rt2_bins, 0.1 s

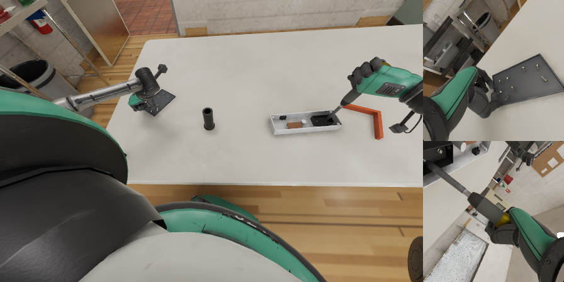R 679 -190 198, 94 34 -6, -34 94 -8, 0, tips 35 62 103, 20 36 71, 6 35 70, -9 30 66, -21 29 64. L 386 503 21, 0 3 -100, 3 -100 -3, 2, tips 17 -35 106, 18 -59 108, 7 -43 74, -10 -40 66, -22 -39 60. Base. Head 26 54. Camera 125 32 500, 41 25 -88, 43 -90 -6

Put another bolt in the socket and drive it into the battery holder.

0 128 128 127 128 128 128 255 128 128 128 128 128 128 128 128 128 128 128 128 128 128 128 128 128 128 128 128 128 250 128 128 128 128 128 128 128 128 128 128 128 128 128 128 128 128 128 128 128 128
